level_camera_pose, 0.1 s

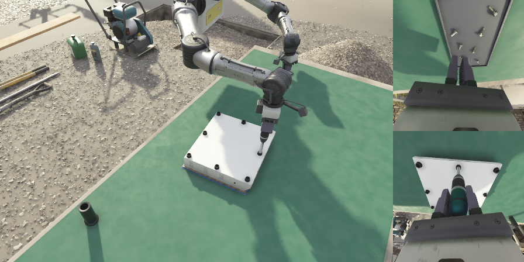R 246 659 697, 0 100 0, -23 0 -97, 31. L 508 830 1341, 13 99 6, -45 0 89, 8. Base. Camera 878, 0 70 71, 100 1 0
R562665424500600500477500403031 L627707585513599506455500589008 B500500500

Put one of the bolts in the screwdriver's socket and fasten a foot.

R562666425500600500477500403000 L627707585513599506455500589009
